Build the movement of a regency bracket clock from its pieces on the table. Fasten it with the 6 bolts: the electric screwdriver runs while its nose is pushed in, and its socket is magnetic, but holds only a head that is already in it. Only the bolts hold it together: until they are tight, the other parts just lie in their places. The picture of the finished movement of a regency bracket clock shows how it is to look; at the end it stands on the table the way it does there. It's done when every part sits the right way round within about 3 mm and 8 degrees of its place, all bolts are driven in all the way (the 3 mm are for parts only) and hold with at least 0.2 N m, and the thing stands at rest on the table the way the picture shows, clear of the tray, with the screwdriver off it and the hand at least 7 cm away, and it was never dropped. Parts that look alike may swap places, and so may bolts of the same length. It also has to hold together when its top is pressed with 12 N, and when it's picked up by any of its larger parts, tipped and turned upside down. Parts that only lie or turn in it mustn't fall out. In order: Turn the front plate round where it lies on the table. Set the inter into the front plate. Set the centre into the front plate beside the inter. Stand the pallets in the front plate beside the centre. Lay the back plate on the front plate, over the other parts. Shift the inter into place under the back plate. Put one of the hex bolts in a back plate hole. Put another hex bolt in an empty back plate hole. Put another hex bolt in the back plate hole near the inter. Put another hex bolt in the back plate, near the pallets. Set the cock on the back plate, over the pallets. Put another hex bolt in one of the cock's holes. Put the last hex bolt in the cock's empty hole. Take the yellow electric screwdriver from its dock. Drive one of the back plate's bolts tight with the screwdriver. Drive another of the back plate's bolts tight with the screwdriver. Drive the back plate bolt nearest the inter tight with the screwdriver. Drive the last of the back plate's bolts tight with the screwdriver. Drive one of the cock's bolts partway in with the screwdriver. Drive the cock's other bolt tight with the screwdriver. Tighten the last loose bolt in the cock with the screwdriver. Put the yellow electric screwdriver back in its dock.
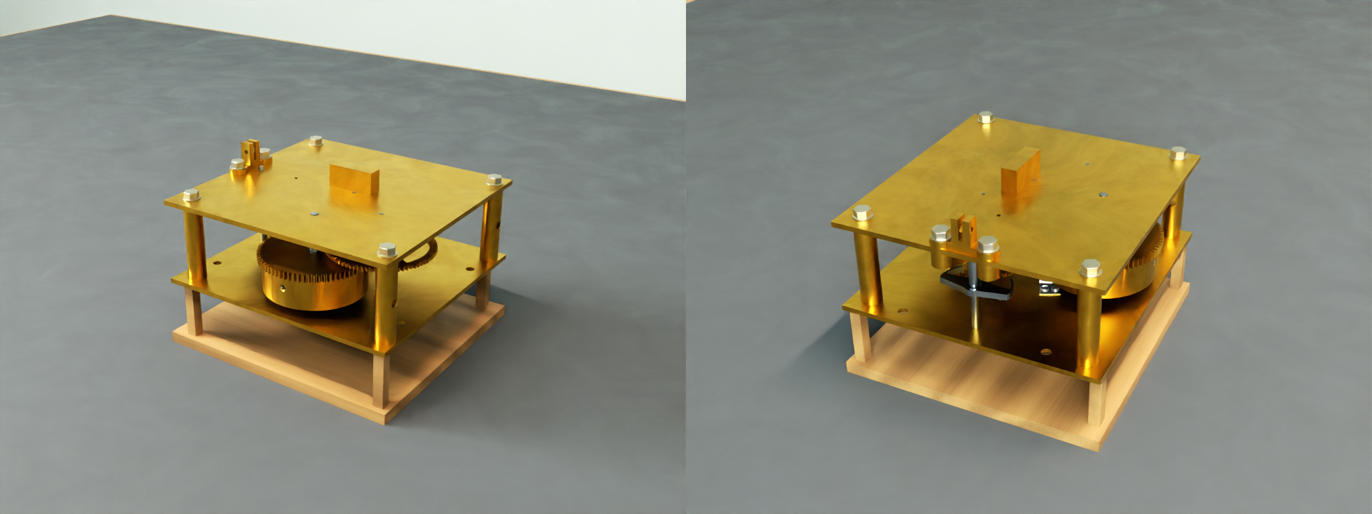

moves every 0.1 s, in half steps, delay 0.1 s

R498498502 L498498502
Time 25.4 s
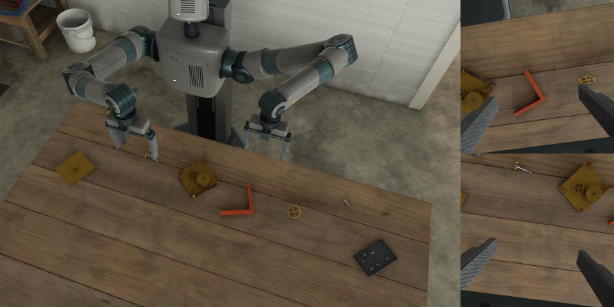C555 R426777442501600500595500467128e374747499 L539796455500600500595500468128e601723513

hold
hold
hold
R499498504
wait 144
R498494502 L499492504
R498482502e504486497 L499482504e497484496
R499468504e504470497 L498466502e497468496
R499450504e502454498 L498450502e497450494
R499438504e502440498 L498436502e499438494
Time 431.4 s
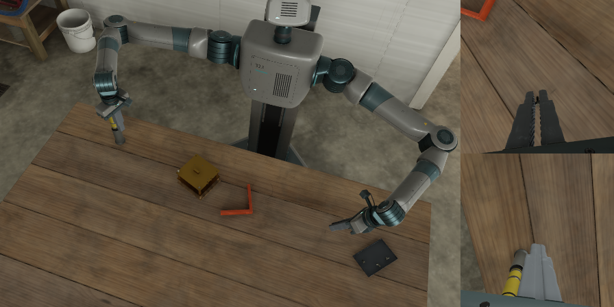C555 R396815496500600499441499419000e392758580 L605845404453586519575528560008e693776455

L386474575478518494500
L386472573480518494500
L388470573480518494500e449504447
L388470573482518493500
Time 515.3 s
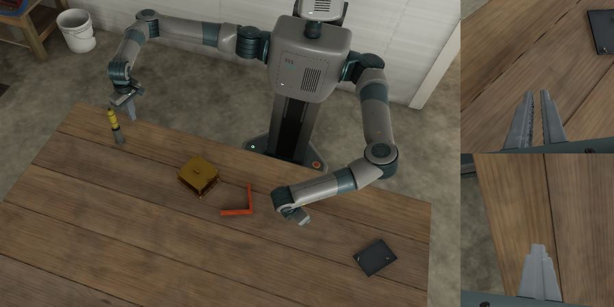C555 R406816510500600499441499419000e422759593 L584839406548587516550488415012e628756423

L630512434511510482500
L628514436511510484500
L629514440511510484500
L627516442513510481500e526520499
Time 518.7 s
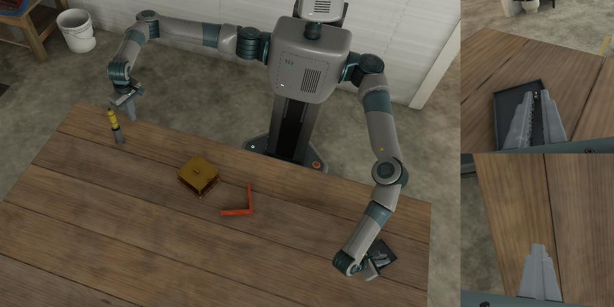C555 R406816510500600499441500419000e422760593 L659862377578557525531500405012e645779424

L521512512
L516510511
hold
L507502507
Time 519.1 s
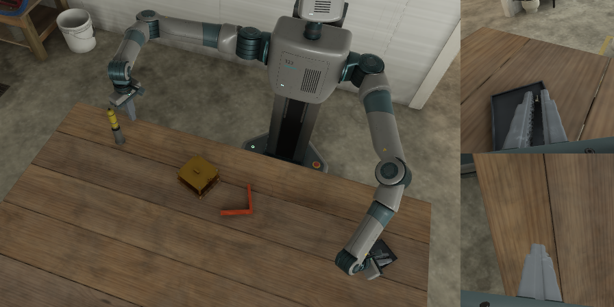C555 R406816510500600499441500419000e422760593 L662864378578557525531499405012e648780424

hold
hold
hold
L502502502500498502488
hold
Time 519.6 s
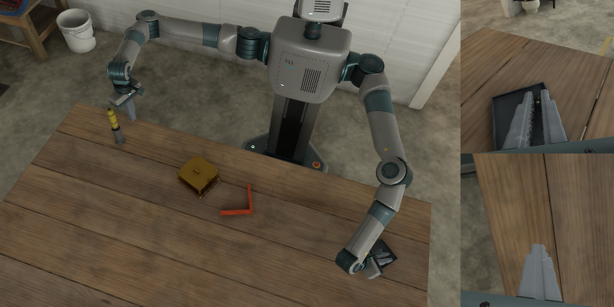C555 R406816510500600499441500419000e422760593 L663864379578557525531499405012e648780424

hold
hold
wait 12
L500496502496500503500
L491478504488500513500
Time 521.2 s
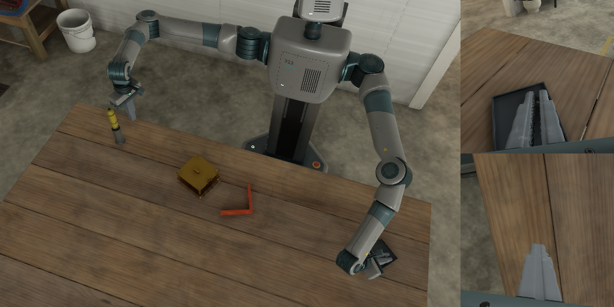C555 R406816510500600499441499419000e422760593 L663864379578557526532500405008e648780424

L471456510480498522500
L441436524472494532500
L416430537469492537500
L395434545469490537500e563422510
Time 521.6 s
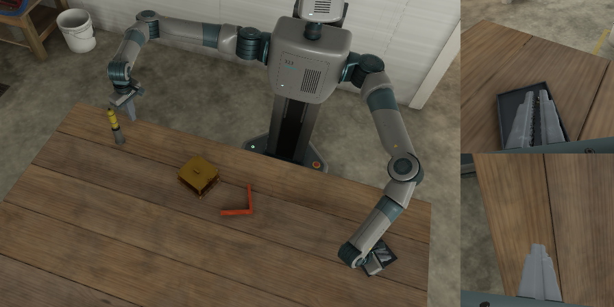C555 R406816510500600499441500419000e422760593 L659859380572566520532494405008e657771424

Re499492494 L385440549472490534500
L378450553476490531500
L376458555479492529500e506464501
Re499502494 L375460557481492528500
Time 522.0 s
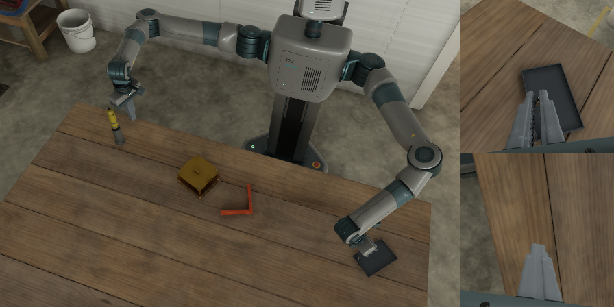C555 R406816510500600499441500419000e422759593 L641849387558581510538485409008e667760425

L374460555481492526500e483470497
L373466558483492526500
L371468560484492523500
L369472560484492523500e455484490
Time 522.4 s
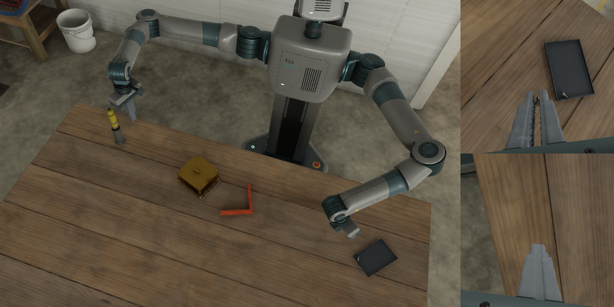C555 R406816510500600499441500419000e422759593 L621843395545589503544480412008e666755425

Re499496494 L370478562486494523500
L372480564486494523500e445488490
L374484564486494523500
L374482562486494523500
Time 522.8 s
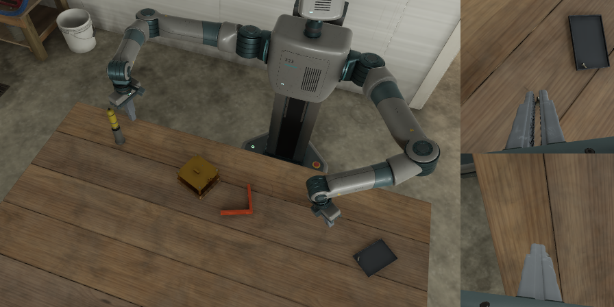C555 R406816510500600499441500419000e422759593 L600839405534594496550478416008e658753424

L372482562486494523500
L372484564486494523500e424496495
L370484566486494523500
L368490567488494523500
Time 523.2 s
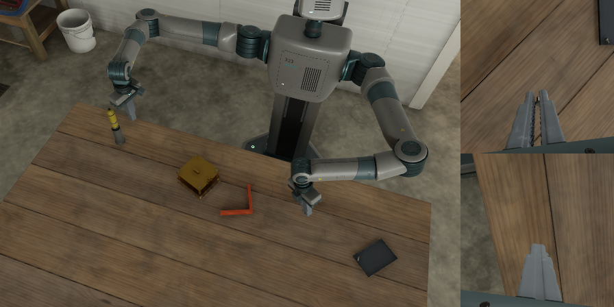C555 R406816510500600499441500419000e422759593 L580836415523597489555478420008e648752422

L366492567488494523500
L368490565489494525500e405502504
L372486562487494525500
L370484562487494525500
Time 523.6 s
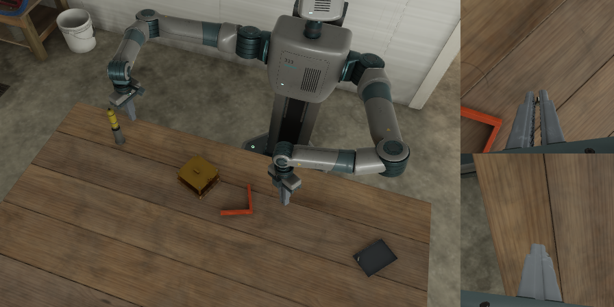C555 R406816510500600499441499419000e422759593 L558835425512598483561479423008e633752423

L368486565487492525500
L366490565487492527500
L368492565487492527500e397508524
Re499504494 L372494562487494529500
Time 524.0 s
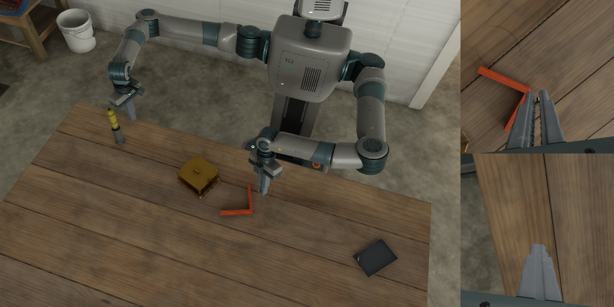C555 R406816510500600499441500419000e422759593 L537833435500597476566482427008e617753425

L374494564485494529500
L372498564486494531500
L372500564484492534500e402522540
L372504564485492538500
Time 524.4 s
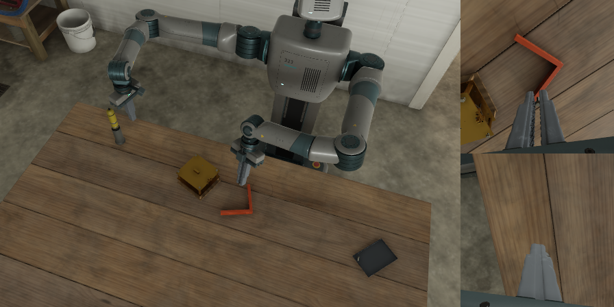C555 R406816510500600499441500419000e422759593 L516832444486594468571487431008e601755430

L381508560485492538500
L398512551486494533500
L420516540491496524500
L450522526493498516500e458528525
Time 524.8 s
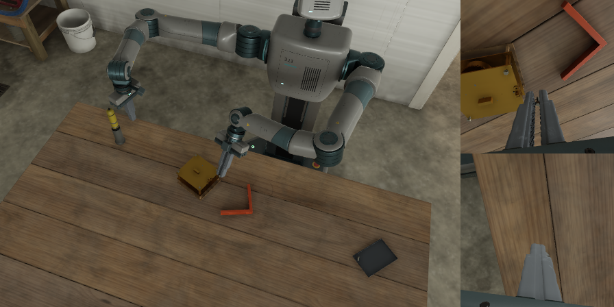C555 R406816510500600499441500419000e422758593 L497834454471587460576496435008e587760436

Re499508496 L474524515
hold
L498506502
hold
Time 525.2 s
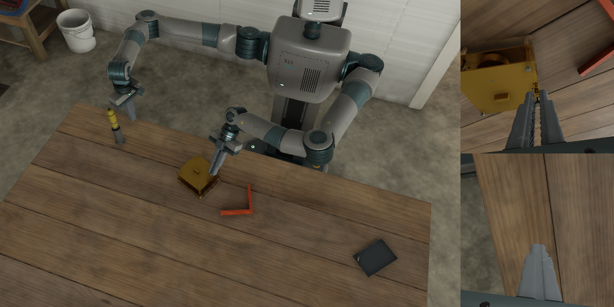C555 R406815510500600499441499419000e422760593 L490837457466584457577499436008e582763439

hold
L502498502
hold
hold
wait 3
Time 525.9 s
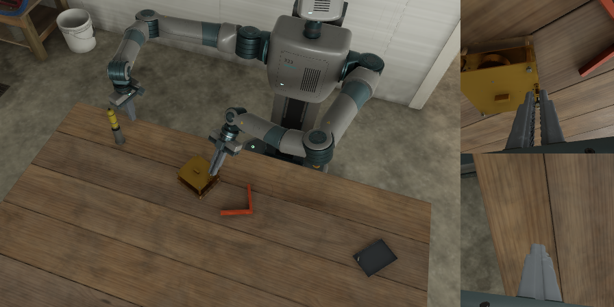C555 R406816510500600499441500419000e422759593 L490838457466584457577499436008e581763439

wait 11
L502506502
L502516500502500500500
L502526500
L502528500
L502522500
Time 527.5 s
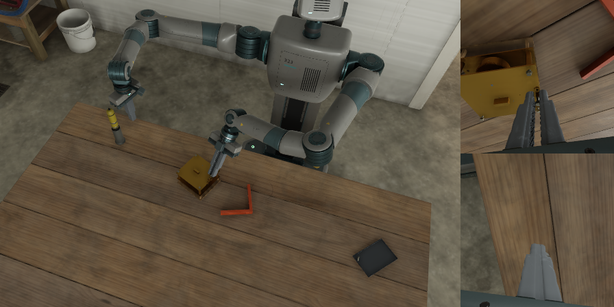C555 R406816510500600499441500419000e422759593 L490841457466584458577499436008e582765439

hold
hold
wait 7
L502498502500500502500
L502500502
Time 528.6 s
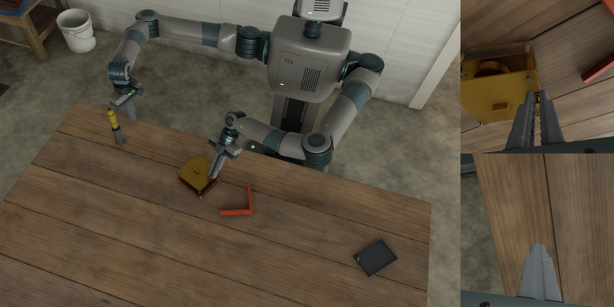C555 R406816510500600499441500419000e422759593 L490843457466584458577499436008e582767440

L502502500
hold
L502502502
L503502504
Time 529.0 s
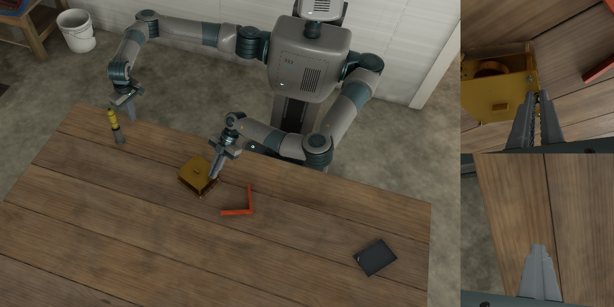C555 R406816510500600499441500419000e422759593 L490844457465584458577500436008e582767439

L503500506
L504500507
L505500507
L505502505502500498500
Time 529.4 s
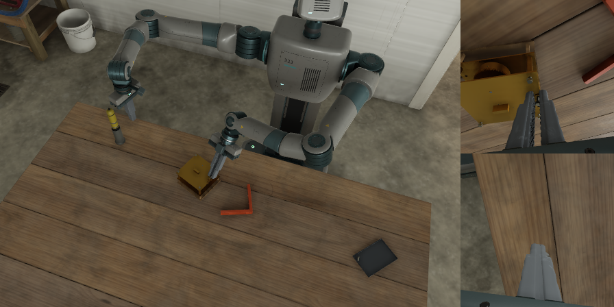C555 R406816510500600499441499419000e422759593 L490844457465584458577500436008e582768440

L505502503507500495500
L502500502512500489500
L500498500516500487500
L500498500518500486500
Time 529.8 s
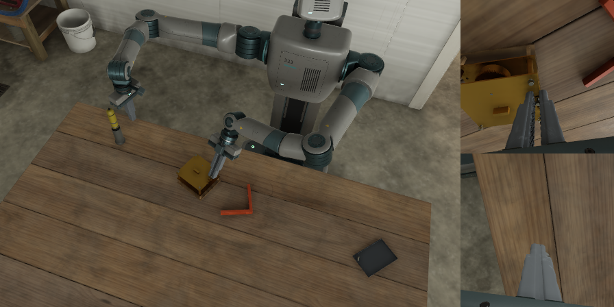C555 R406816510500600499441500419000e422759593 L490844458468587461577500436008e582768440

L500498500518500486500
L500498498516500487500
L502500498516500487500
L504500497514500489500
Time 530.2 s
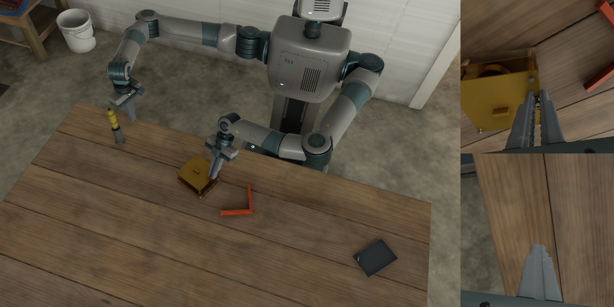C555 R406816510500600499441500419000e422759593 L490844457476592470577500436008e581767440

hold
L504498501506500497500
hold
hold
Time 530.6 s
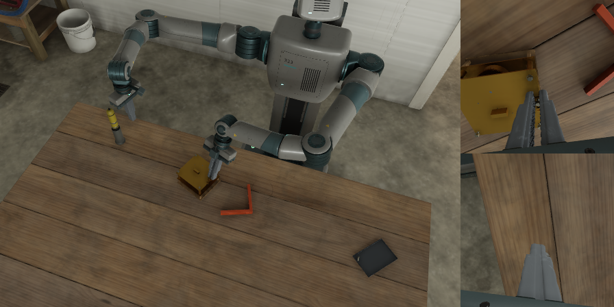C555 R406816510500600499441500419000e422759593 L490845457479595475577500436008e581768440

hold
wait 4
L502498502500500500514
L502498502500500500506
hold
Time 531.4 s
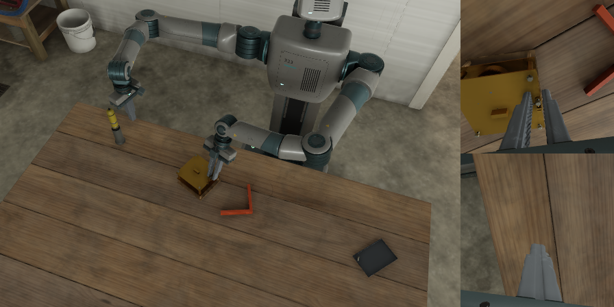C555 R406816510500600499441500419000e422759593 L490845457479595475577500436021e581768440

hold
L502488502
L502474500e496480501
Re499498496 L502462500
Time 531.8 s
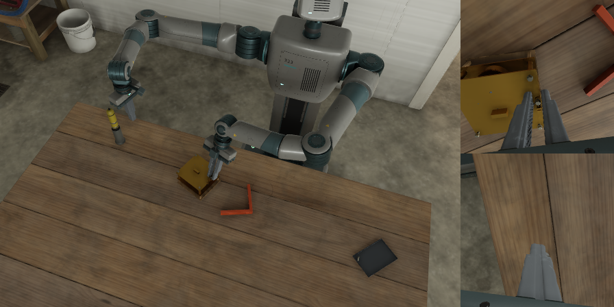C555 R406816510500600499441500419000e422759593 L490844457480595475577500436014e581768440

L502458502
L503464504
L503478504
L502488502
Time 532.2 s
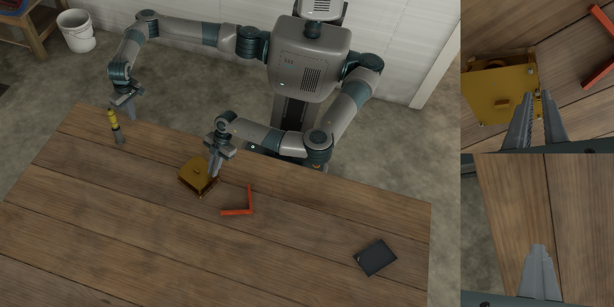C555 R406816510500600499441500419000e422759593 L490838457479595475577500436014e581763440

hold
hold
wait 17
L515496493495506497503
L537496482491518494500
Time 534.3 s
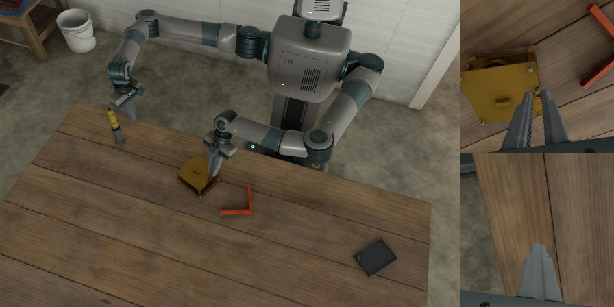C555 R406816510500600499441500419000e422759593 L490838457479595475577500436014e581762440

L569494468483532487495
L601492456476544480500
L622490447473550477500
L634490445472552473500e582450461
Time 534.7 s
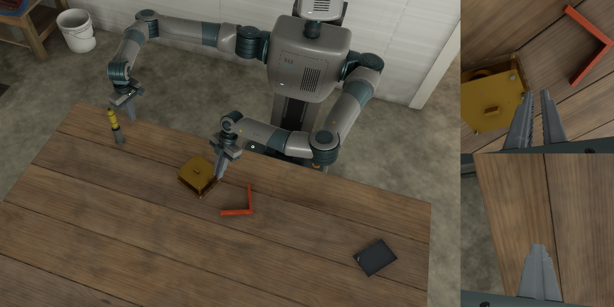C555 R406816510500600499441500419000e422759593 L498837453481594471567491427012e587759436

Re499500496 L636492445474552472500
L638492446474552470500
L638492444474550470500
L640494446475548468500
